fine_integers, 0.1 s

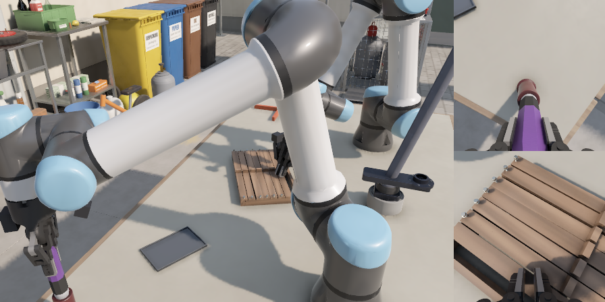R 322 -17 813, 22 38 -90, 87 -50 0, 10. L 596 670 937, -7 4 -100, -55 83 7, 27. Camera 72 1046 1454, 34 -82 -47, -93 -38 -2
32189,-1714,81296,-24785,-14318,-5715,998,59626,66992,93729,8888,-29533,-939,2715

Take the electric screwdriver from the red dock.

32190,-1708,80501,-24823,-14333,-5651,999,59631,66984,93725,8888,-29530,-940,1733
